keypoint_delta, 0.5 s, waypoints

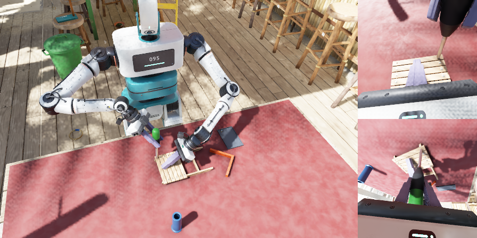R -83 1021 832, 61 77 -19, 28 1 96, 35. L -55 1147 777, -69 68 -24, -32 1 95, 0. Base. Camera 1186, 1 72 69, 100 -1 0

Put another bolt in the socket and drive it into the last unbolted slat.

R500499500510500533490500466 L501509501500503508503504500 B500500500
